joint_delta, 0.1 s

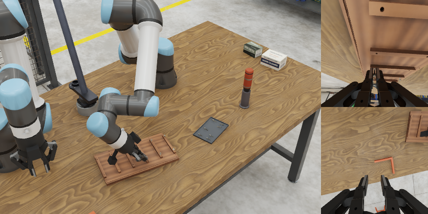R joints -19 -13 108 96 90 -3, 481 -421 301, 1 0 -100, 27 96 0, 30. L joints 47 35 90 106 118 129, 453 -26 51, 15 53 -83, -97 22 -4, 6. Camera 1312 -627 1140, -60 49 -63, 65 76 -2

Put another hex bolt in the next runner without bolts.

L500501500500500500499
